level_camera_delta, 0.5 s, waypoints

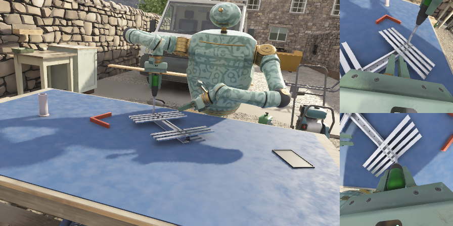R -53 272 1259, 3 100 -4, -100 2 -3, 34. L 86 349 1152, -83 50 25, 29 0 96, 9. Base. Camera 457, 3 31 95, 100 -9 0

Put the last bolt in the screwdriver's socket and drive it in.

R503501498502500501490 L500500500500500500501 B500500500
